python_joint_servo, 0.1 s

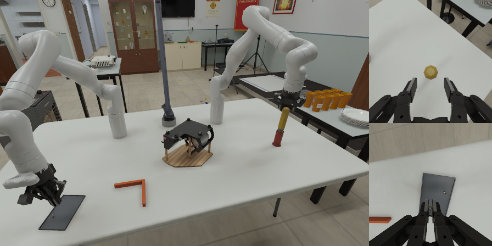R joints -31 48 -15 77 6 57 8, 595 -518 856, 4 9 -99, -15 -98 -10, 6. L joints -18 30 -9 85 28 85 47, 432 540 1015, -35 35 -87, 71 71 0, 55. Camera 1146 -180 1410, -85 22 -49, 25 97 -1
right.servo_j([-0.536, 0.831, -0.265, 1.338, 0.112, 0.993, 0.146])
right.gripper.move(0.006)
left.servo_j([-0.308, 0.519, -0.154, 1.483, 0.494, 1.488, 0.818])
left.gripper.move(0.055)

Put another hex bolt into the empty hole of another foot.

right.servo_j([-0.651, 0.777, -0.375, 1.357, 0.047, 1.064, 0.328])
right.gripper.move(0.000)
